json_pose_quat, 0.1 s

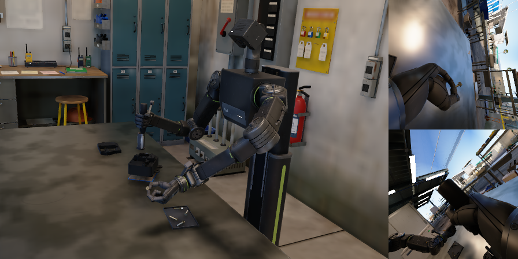R 475 -122 263, -25 97 6, 95 24 18, 0, tips 31 54 86, 16 29 61, 5 27 61, -7 24 58, -18 23 58. L 619 264 124, 91 -39 14, -39 -70 59, 0, tips 15 -35 89, 16 -46 90, 5 -38 52, -8 -36 47, -18 -35 43. Base. Camera 1020 1390 699, -43 -86 -28, -90 43 6
{"right": {"position": [0.475, -0.122, 0.263], "rotation": [0.536, -0.368, -0.576, -0.495], "gripper": 0.000, "thumb": [0.031, 0.054, 0.086], "index": [0.016, 0.029, 0.061], "middle": [0.005, 0.027, 0.061], "ring": [-0.007, 0.024, 0.058], "little": [-0.018, 0.023, 0.058]}, "left": {"position": [0.619, 0.264, 0.124], "rotation": [0.376, 0.653, 0.078, 0.653], "gripper": 0.000, "thumb": [0.015, -0.035, 0.089], "index": [0.016, -0.046, 0.090], "middle": [0.005, -0.038, 0.052], "ring": [-0.008, -0.036, 0.047], "little": [-0.018, -0.035, 0.043]}, "base": [0.000, 0.000, 0.000]}

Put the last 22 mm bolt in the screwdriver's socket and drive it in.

{"right": {"position": [0.475, -0.115, 0.266], "rotation": [0.536, -0.369, -0.579, -0.492], "thumb": [0.028, 0.063, 0.080], "index": [0.018, 0.038, 0.042], "middle": [0.005, 0.038, 0.046], "ring": [-0.008, 0.037, 0.041], "little": [-0.020, 0.034, 0.038]}, "left": {"position": [0.605, 0.234, 0.124], "rotation": [0.420, 0.632, -0.017, 0.651], "thumb": [0.017, -0.047, 0.081], "index": [0.019, -0.032, 0.080], "little": [-0.018, -0.036, 0.043]}}
